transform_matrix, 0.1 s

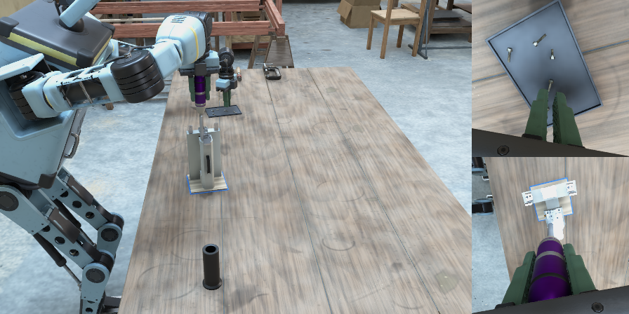R 474 -105 323, 0 0 -100, 99 17 0, 32. L 562 507 41, 1 0 -100, 47 88 0, 8. Base. Camera 533 -1383 831, 3 87 -49, 100 -4 -1
right matrix: -0.169 0.986 -0.004 0.474 0.986 0.169 0.003 -0.105 0.003 -0.004 -1.000 0.323; gripper: 0.032
left matrix: -0.882 0.472 0.008 0.562 0.472 0.882 0.000 0.507 -0.007 0.004 -1.000 0.041; gripper: 0.008
base: 0.000 0.000 0.000

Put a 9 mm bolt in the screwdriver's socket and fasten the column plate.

right matrix: -0.169 0.986 -0.003 0.475 0.986 0.169 0.008 -0.104 0.008 -0.001 -1.000 0.330; gripper: 0.000
left matrix: -0.881 0.472 0.008 0.562 0.472 0.882 0.000 0.507 -0.007 0.004 -1.000 0.041; gripper: 0.010
